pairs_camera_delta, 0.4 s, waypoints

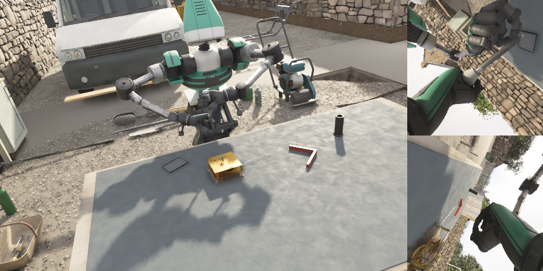R 51 -17 1437, 59 54 -60, 81 -38 45, 0, tips 18 42 106, 19 52 107, 7 43 70, -10 41 63, -21 40 56. L -26 -123 1337, -72 42 -55, 64 10 -76, 0, tips 35 -65 102, 20 -38 68, 5 -37 68, -10 -32 64, -22 -31 60. Base. Camera 1563, -14 -87 -47

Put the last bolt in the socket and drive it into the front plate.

R: position x=-23 y=-10 z=+5 rotation rx=+4.1 ry=+7.1 rz=+0.1 grip=+2 thumb thumb_x=+0 thumb_y=-8 thumb_z=+1 index index_x=-1 index_y=+8 index_z=+1 middle middle_x=+0 middle_y=+0 middle_z=+3 ring ring_x=+0 ring_y=-1 ring_z=+3 little little_x=+0 little_y=+0 little_z=+3 | L: position x=+4 y=+43 z=-47 rotation rx=+0.2 ry=-11.8 rz=-4.8 thumb thumb_x=-2 thumb_y=-5 thumb_z=-3 index index_x=+1 index_y=-6 index_z=-12 middle middle_x=+0 middle_y=-7 middle_z=-11 ring ring_x=-1 ring_y=-10 ring_z=-9 little little_x=+0 little_y=-10 little_z=-13
